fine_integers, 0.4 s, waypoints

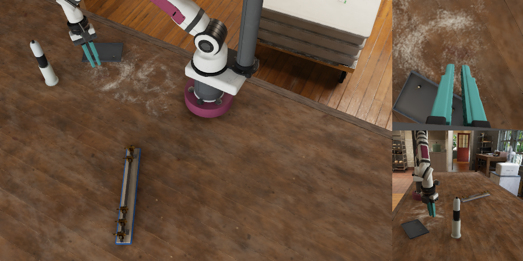R 90 -414 815, 7 22 -97, 80 -59 -8, 10. Camera 763 382 1848, -48 -27 -84, -49 87 -1
8959,-41429,81491,-26500,-13241,-2446,1006

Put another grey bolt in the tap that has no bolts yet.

4511,-46939,80307,-28713,-12217,-291,1006
